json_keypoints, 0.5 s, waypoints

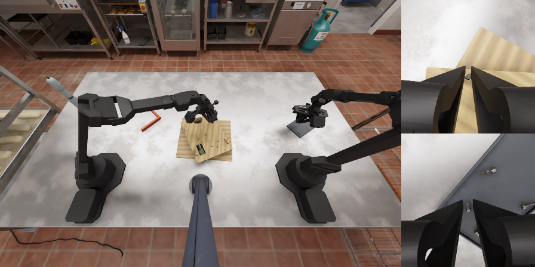R 339 -549 793, 0 0 -100, -23 -97 0, 11. L 347 -75 839, 20 -47 -86, -92 -38 -1, 6. Head 0 60. Camera -93 0 1412, 50 0 -87, 0 -100 0
{"right": {"points": [339.8, -548.3, 913.0, 342.9, -533.8, 792.9, 335.9, -563.7, 793.0]}, "left": {"points": [322.8, -18.3, 942.4, 335.4, -80.0, 839.4, 359.4, -70.0, 839.6]}, "head": [0.001, 1.046]}

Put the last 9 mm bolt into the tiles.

{"right": {"points": [339.3, -548.1, 912.3, 342.0, -533.5, 792.2, 335.1, -563.4, 792.3]}, "left": {"points": [322.5, -18.2, 940.9, 337.8, -78.5, 837.8, 356.2, -70.8, 837.9]}}
